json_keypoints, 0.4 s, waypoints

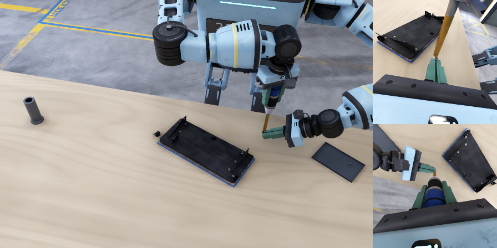R 335 121 223, -1 -1 -100, 56 -83 0, 35. L 332 133 58, 0 -88 -48, -100 0 0, 2. Base. Camera 1185 43 959, -67 -15 -72, -23 97 1
{"right": {"points": [336.5, 121.6, 342.5, 320.1, 143.8, 222.5, 350.8, 98.1, 222.5]}, "left": {"points": [333.0, 238.0, 115.7, 321.6, 132.6, 58.4, 343.3, 132.5, 58.4]}, "base": [0.0, 0.0, 0.000]}

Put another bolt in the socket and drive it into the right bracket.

{"right": {"points": [332.8, 119.9, 333.9, 319.2, 137.9, 213.9, 344.3, 100.5, 213.9]}, "left": {"points": [332.1, 237.8, 116.7, 320.1, 132.4, 59.4, 342.9, 132.3, 59.4]}, "base": [0.0, -0.2, 0.000]}
